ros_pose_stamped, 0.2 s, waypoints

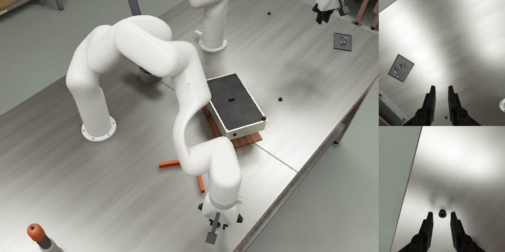R 627 -328 43, 0 0 -100, -92 -38 0, 32. L 430 560 199, 0 0 -100, -46 -89 0, 23. Camera 857 -725 1065, -41 46 -79, 74 67 0
right_pose: {position: {x: 0.6267, y: -0.3283, z: 0.0425}, orientation: {x: -0.831, y: 0.557, z: 0.002, w: 0.001}}
right_gripper: {position: 0.0316}
left_pose: {position: {x: 0.4301, y: 0.5596, z: 0.1990}, orientation: {x: -0.971, y: 0.239, z: -0.002, w: 0.000}}
left_gripper: {position: 0.0226}

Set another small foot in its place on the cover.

right_pose: {position: {x: 0.6245, y: -0.3255, z: 0.0405}, orientation: {x: -0.831, y: 0.557, z: -0.014, w: -0.007}}
left_pose: {position: {x: 0.4301, y: 0.5594, z: 0.1992}, orientation: {x: -0.970, y: 0.242, z: -0.001, w: 0.000}}
left_gripper: {position: 0.0220}
